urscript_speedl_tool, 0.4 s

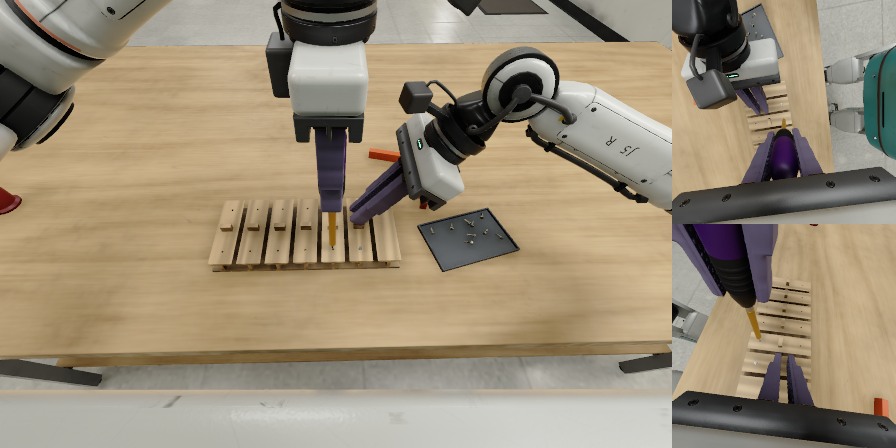R 39 360 277, -57 82 0, 0 0 100, 11. L -5 242 222, 0 100 0, 0 0 -100, 31. Base. Camera 416, 0 82 58, 100 0 0

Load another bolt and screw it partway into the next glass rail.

speedl(in_tool([0.000, 0.000, 0.000, 0.00, 0.00, 0.00]), a=5) # right
rq_move(233) # right
speedl(in_tool([0.003, -0.002, 0.012, 0.00, 0.00, 0.00]), a=5) # left
rq_move(255) # left
set_base([0.000, 0.000, 0.000])
